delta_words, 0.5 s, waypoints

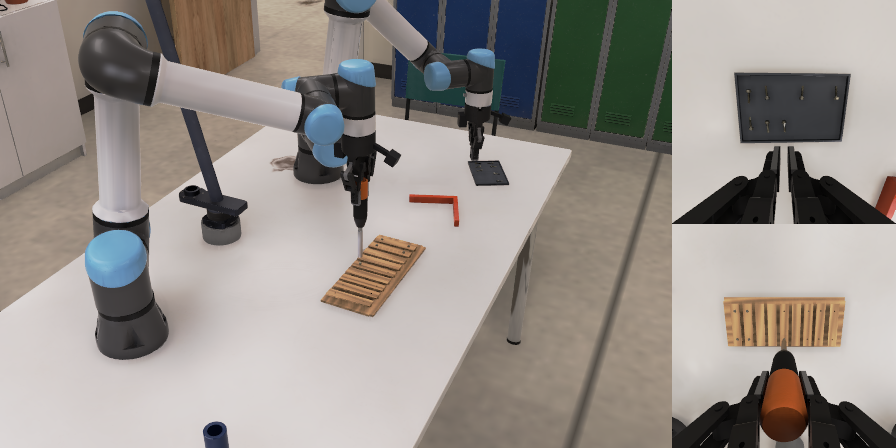R 40 797 1453, 2 100 0, -47 1 -88, 33. L 392 945 1956, 1 100 -4, 2 -4 -100, 8. Camera 1013, -1 52 85, 100 2 0

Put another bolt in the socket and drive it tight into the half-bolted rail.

R up 1 close 18 L right 11 down 16 away 18 tipaway 2 ccw 4 tipleft 1 open 1
